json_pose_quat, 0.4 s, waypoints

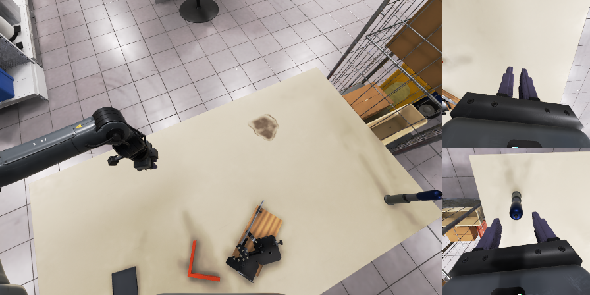R 296 -797 258, -1 -1 -100, -57 82 0, 64. L 419 271 197, -1 0 -100, 99 17 -1, 17. Base. Head 0 69. Camera 216 0 898, 36 0 -93, 0 -100 0
{"right": {"position": [0.296, -0.797, 0.258], "rotation": [0.005, 0.300, -0.954, 0.001], "gripper": 0.064}, "left": {"position": [0.419, 0.271, 0.197], "rotation": [0.004, -0.644, -0.765, 0.000], "gripper": 0.017}, "base": [0.000, 0.000, 0.000], "head": [0.001, 1.201]}

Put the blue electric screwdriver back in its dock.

{"right": {"position": [0.296, -0.796, 0.264], "rotation": [0.006, 0.300, -0.954, 0.000]}, "head": [0.002, 1.201]}
